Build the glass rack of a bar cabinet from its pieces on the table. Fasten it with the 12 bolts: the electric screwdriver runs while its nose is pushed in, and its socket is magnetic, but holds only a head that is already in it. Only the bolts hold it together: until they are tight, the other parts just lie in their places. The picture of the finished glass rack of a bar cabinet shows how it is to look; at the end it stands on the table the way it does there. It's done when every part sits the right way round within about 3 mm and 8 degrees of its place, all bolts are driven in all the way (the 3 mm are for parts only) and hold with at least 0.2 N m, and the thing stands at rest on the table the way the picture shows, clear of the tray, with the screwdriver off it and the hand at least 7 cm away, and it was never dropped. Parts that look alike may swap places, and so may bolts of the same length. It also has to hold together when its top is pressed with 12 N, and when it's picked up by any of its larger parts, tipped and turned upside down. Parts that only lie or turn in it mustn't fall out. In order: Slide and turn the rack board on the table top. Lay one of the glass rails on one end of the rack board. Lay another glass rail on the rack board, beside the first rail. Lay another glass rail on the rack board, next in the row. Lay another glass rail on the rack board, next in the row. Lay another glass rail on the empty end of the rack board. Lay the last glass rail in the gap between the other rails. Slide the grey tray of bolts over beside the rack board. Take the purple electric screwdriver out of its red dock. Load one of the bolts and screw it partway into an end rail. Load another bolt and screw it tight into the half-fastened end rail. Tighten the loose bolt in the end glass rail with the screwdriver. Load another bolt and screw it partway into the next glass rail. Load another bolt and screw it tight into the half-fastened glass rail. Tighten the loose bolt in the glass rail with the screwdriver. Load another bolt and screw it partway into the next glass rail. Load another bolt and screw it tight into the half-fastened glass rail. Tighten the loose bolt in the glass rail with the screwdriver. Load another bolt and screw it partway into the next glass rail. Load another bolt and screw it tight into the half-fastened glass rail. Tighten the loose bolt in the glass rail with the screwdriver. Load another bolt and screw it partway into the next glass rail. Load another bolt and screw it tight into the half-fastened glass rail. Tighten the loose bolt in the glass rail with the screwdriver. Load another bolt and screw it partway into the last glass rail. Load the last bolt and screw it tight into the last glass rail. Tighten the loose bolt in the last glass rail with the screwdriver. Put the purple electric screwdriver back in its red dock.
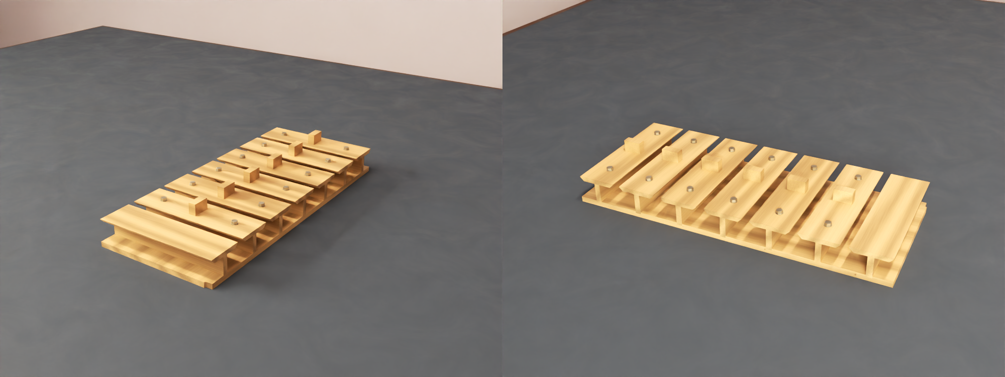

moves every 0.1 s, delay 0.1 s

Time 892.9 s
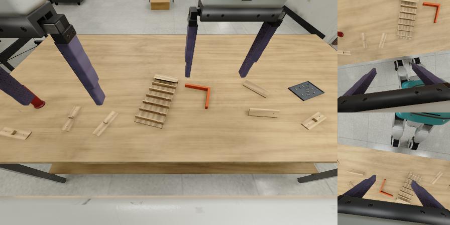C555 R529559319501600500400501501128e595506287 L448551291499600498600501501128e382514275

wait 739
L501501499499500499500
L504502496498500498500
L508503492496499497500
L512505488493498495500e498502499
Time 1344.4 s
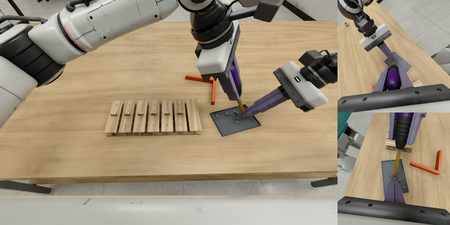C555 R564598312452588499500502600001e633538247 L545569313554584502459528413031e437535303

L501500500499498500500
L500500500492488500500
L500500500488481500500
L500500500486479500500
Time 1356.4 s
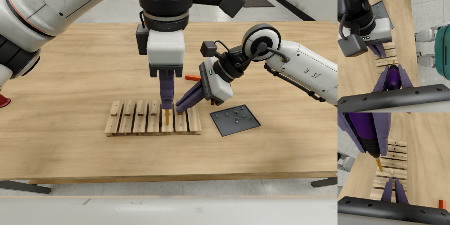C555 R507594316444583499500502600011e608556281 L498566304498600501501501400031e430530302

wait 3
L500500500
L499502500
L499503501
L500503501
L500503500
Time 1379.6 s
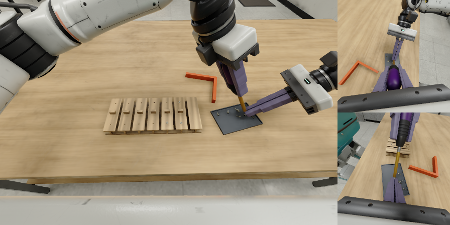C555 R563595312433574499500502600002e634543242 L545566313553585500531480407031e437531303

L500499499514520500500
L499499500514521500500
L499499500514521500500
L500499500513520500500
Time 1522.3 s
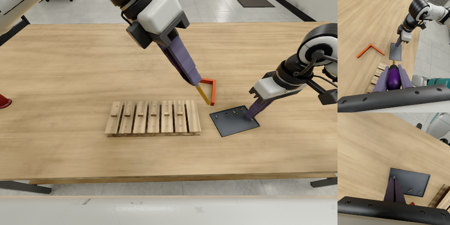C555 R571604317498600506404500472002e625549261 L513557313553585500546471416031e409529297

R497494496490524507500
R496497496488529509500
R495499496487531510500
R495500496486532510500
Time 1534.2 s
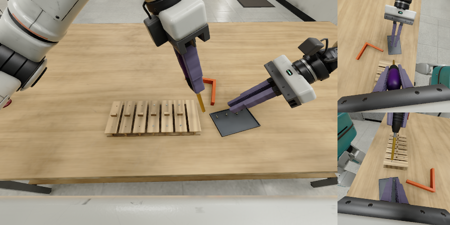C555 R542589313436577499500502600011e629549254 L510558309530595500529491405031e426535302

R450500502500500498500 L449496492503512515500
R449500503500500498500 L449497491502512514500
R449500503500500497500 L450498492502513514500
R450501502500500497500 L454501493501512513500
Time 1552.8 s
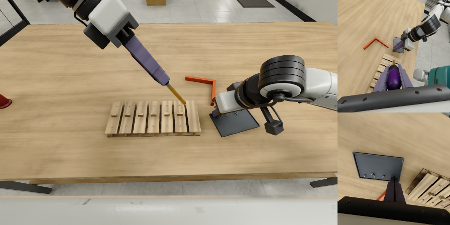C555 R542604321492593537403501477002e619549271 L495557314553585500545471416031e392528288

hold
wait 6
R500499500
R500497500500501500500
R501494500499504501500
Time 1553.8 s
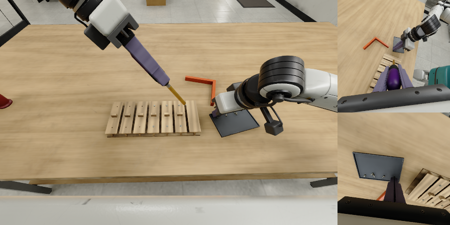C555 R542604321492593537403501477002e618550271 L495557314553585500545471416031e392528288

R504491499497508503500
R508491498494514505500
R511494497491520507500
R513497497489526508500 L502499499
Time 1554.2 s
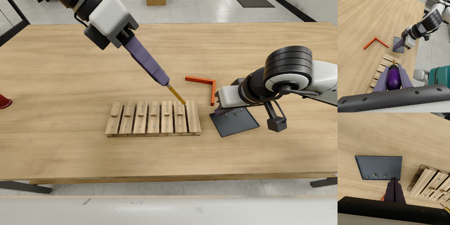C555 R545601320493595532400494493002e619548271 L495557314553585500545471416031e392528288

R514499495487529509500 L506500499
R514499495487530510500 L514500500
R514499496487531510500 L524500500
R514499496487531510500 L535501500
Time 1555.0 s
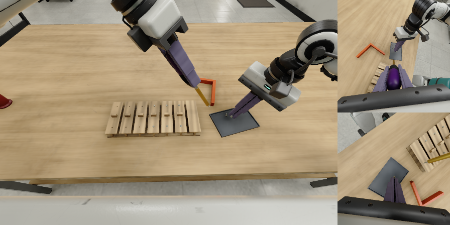C555 R556600315481598506436483575002e625547262 L516559313553585499545471416031e409526297

R513497496487530510500 L544504500
R512497498488528509500 L538505501
R510498498490525508500 L530509501
R508498498492520506500 L520509501
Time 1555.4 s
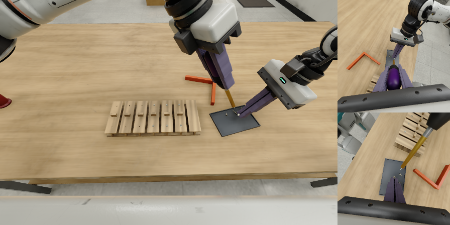C555 R562599313465594499483495598002e630545253 L537561314553585499545471416031e429523302

R506499499495513504500 L510506500
R503500500497507503500 L504503500
R501500500
hold
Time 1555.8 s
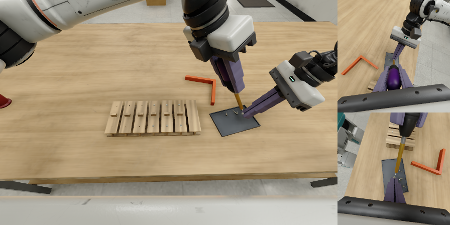C555 R564598312459591499500502600002e631544250 L541564314553585500545471415031e432524302

hold
hold
hold
hold
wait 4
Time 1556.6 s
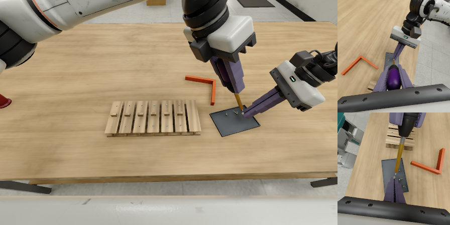C555 R564598312459591499500502600002e631544250 L541564314553585500545471416031e432524302

hold
hold
hold
hold
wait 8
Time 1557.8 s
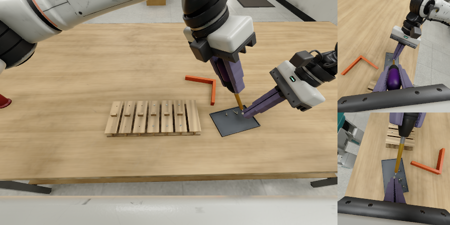C555 R564598312459591499500502600002e631544250 L541564314553585500545471416031e432524302

hold
hold
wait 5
L500500500
L502502500
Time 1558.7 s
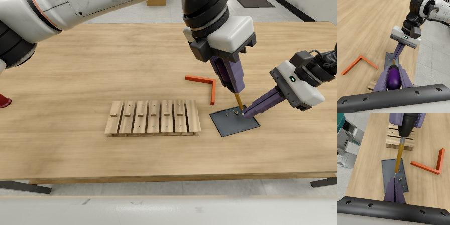C555 R564598312459591499500502600002e631544250 L541564314553585500545471416031e432524302

L503505499
L504508499
L505510499
L506509500
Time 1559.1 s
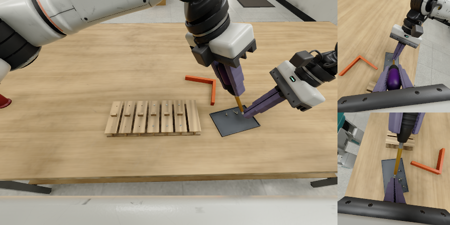C555 R564598312459591499500502600002e631544250 L543567313553585500545471416031e433526302

L505507500
L504506499
R497496500 L503505499502502500500
R497497500 L503504499507510500500
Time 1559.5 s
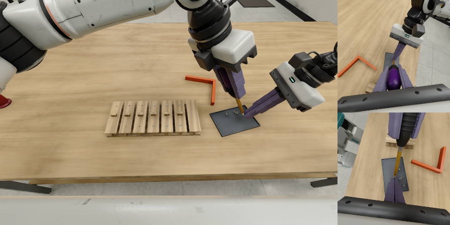C555 R565599312461592498500502600000e631544250 L544569313553585500544472415031e434527302

L502503499512518500500
L501503500513521500500
L501502500513521500500
L501502499514521500500
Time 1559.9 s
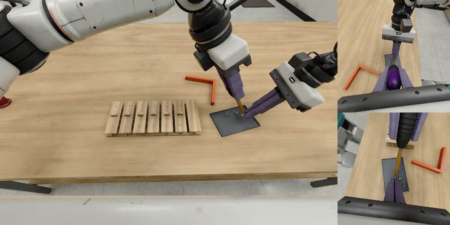C555 R565599312460592498500502600002e631544250 L545569313553585500522487403031e434528303

L501501499514521500500
L501502499514521500500
L501502499514521500500
R497497500 L502501499514521499500
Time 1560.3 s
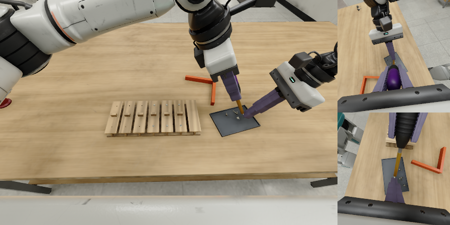C555 R565599312460592498500502600000e631544250 L545569313553585501491508401031e435529303

L502500499514522499500
R500500500500500500500 L500499500499498500500
hold
hold
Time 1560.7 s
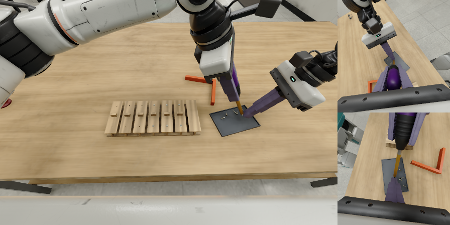C555 R564598312460592499500502600000e631544250 L545570313553585502480514403031e435530303

hold
hold
hold
hold
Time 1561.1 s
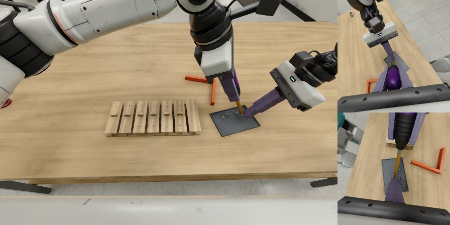C555 R564598312460592498500502600000e631544250 L545570313553585502481514403031e435530303

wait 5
L500499500500500499500
hold
hold
hold
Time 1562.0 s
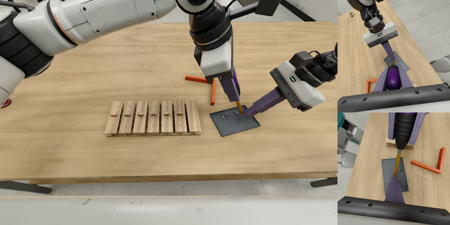C555 R564598312460592498500502600000e631544250 L545570313553585502481514403031e435530303

hold
hold
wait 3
R500500500501499500500 L499498500
R499500501502495499500 L498496500
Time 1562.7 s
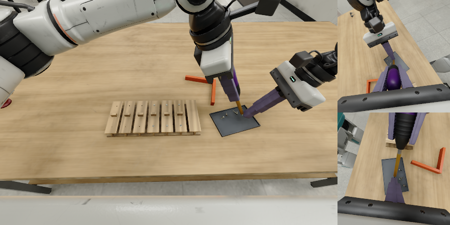C555 R564598312460592499500501600000e631544250 L544570313553585502481514403031e435530303

R499500502504490497506 L495492499499499499500
R499499503507483494500 L488488499497496499500
R498499504510476492508 L480486500494492500500
R498498505512471491500 L472485500490486500500
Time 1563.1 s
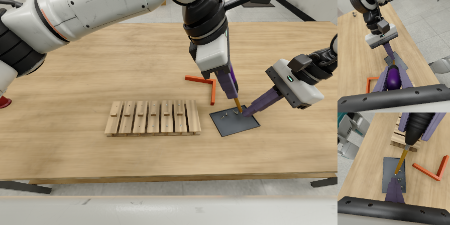C555 R564598313466594499480494598006e630544252 L541566313554584502485511402031e432529302

R498498506514469490503 L465485501486479500500e469491494
R497497507514468489500e494500512 L459486500483474500500
R497497507514467489500 L458487500481473500500
R497497508514467490500 L462488501482475500500
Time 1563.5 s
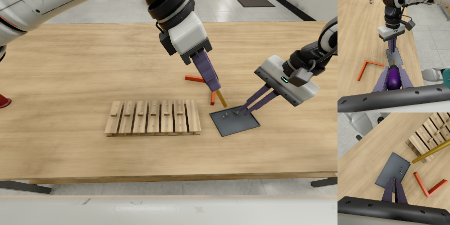C555 R564598317480598506436482575008e628546258 L525560313554584501518489402031e419527300

R497499508513468490500 L469493501486479500500
R497497508514468490500 L480493501491486500500
R497496508514468489505 L488496500494492500500
R497496508514468489500 L495498500
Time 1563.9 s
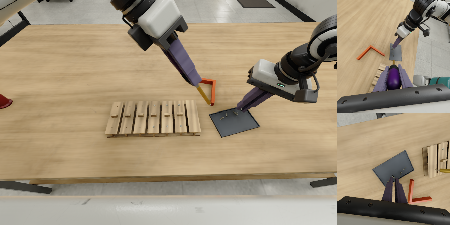C555 R562596322490597521404485525008e626546261 L513557314554584500545471415031e406526296

R496497508513469490500
R496497507512472491500 L500499500500500500500
R496497505510477493497
R498498503506484495500
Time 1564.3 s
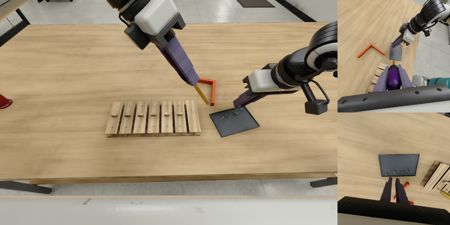C555 R560595325491593535402498481013e627545259 L512557314554584500545471416031e406526296

R499499502504491497500
R499500501502496499500
hold
hold
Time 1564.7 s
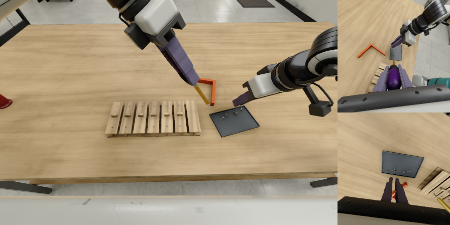C555 R559594326491592537404501472010e627545259 L512557314554584500545471416031e406526296

hold
hold
hold
hold
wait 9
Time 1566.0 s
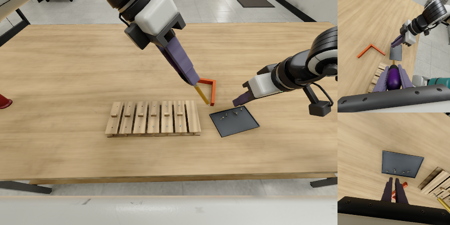C555 R559594326491592537404501473010e627545258 L513557314554584500545471416031e406526296

hold
hold
hold
hold
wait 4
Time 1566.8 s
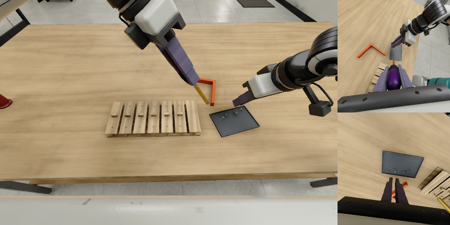C555 R559594326491592537404501473010e627545258 L512557314554584500545471416031e406526296

hold
hold
hold
hold
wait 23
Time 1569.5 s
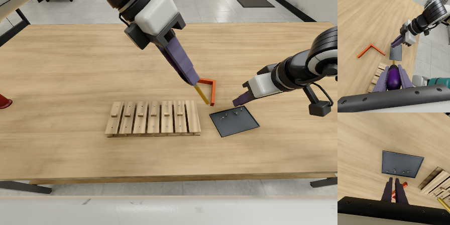C555 R559594326491592537404501473010e627545258 L513557314554584500545471416031e406526296

hold
hold
hold
hold
hold
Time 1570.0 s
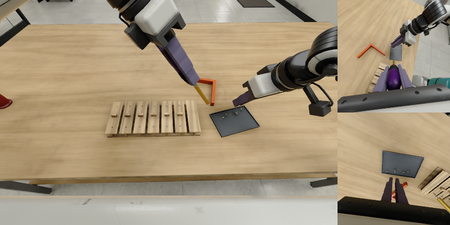C555 R559594326491592537404501473010e627545258 L513557314554584500545471416031e406526296

hold
hold
hold
hold
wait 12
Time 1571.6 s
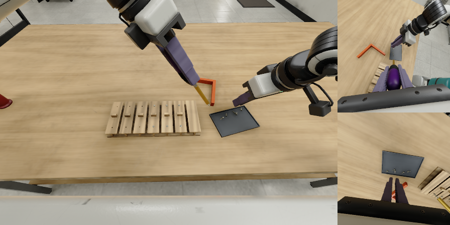C555 R559594326491592537404501473010e627545258 L513557314554584500545471416031e406526296

hold
hold
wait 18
R500502500
R499507500
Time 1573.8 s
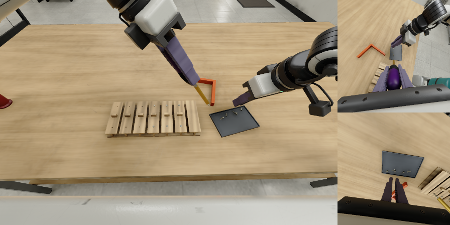C555 R559594326491592537404501473010e627545258 L513557314554584500545471416031e406526296

R499513500
R499517501500501500500
R499517501
R499515500
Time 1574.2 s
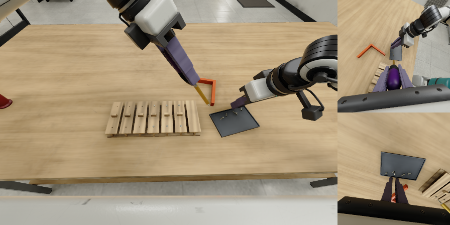C555 R559599326491592537404501473010e627547258 L512557314554584500545471416031e406526296

R500510500
R500506499
hold
R500501500500500500496
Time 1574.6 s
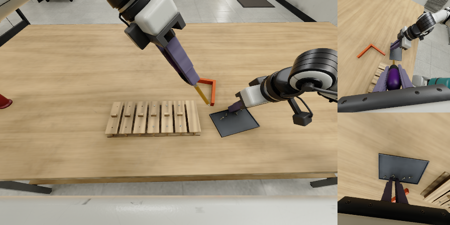C555 R559604326491592537404501474010e627549258 L512557314554584500545471416031e406526296

hold
R500500500500500500496
R500500500500500500497
hold
